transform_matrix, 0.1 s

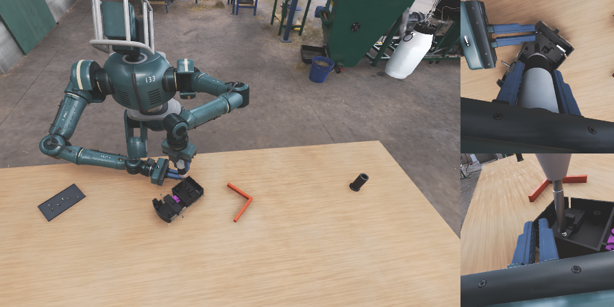R 441 164 67, 24 95 -20, 97 -25 0, 7. L 476 172 185, 0 0 -100, 50 87 0, 37. Base. Camera 1007 234 863, -64 15 -75, 15 99 6
right matrix: 0.049 0.969 0.242 0.441 0.196 -0.247 0.949 0.164 0.979 0.001 -0.202 0.067; gripper: 0.007
left matrix: -0.866 0.500 -0.003 0.476 0.500 0.866 -0.001 0.172 0.002 -0.003 -1.000 0.185; gripper: 0.037
base: 0.000 0.000 0.000

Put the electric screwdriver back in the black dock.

right matrix: 0.057 0.969 0.241 0.441 0.207 -0.247 0.947 0.163 0.977 -0.004 -0.214 0.062; gripper: 0.009
left matrix: -0.866 0.500 -0.004 0.476 0.500 0.866 -0.001 0.172 0.003 -0.003 -1.000 0.186; gripper: 0.001
